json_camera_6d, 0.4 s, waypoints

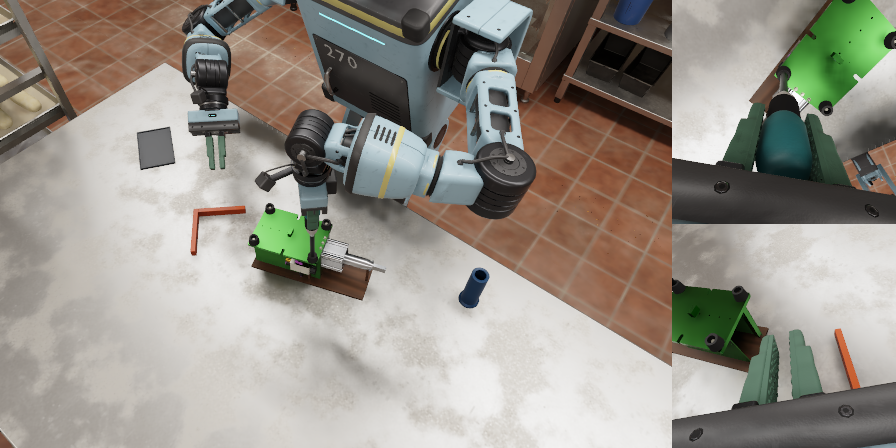R -272 -137 1168, 8 100 -5, -99 7 -8, 12. L -48 -18 998, -3 58 81, -13 -81 58, 34. Base. Camera 1074, 2 -58 -81
{"right": {"position": [-0.272, -0.137, 1.168], "rotation": [0.078, -0.060, -0.995, -0.994, 0.073, -0.082], "gripper": 0.012}, "left": {"position": [-0.048, -0.018, 0.998], "rotation": [-0.991, 0.089, -0.103, -0.133, -0.806, 0.576], "gripper": 0.034}, "base": [0.000, 0.000, 0.000]}

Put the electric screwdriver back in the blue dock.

{"right": {"position": [-0.272, -0.137, 1.167], "rotation": [0.072, -0.058, -0.996, -0.994, 0.075, -0.076], "gripper": 0.012}, "left": {"position": [0.002, -0.033, 0.968], "rotation": [-0.991, 0.094, -0.098, -0.134, -0.804, 0.579], "gripper": 0.001}, "base": [0.000, 0.000, 0.000]}
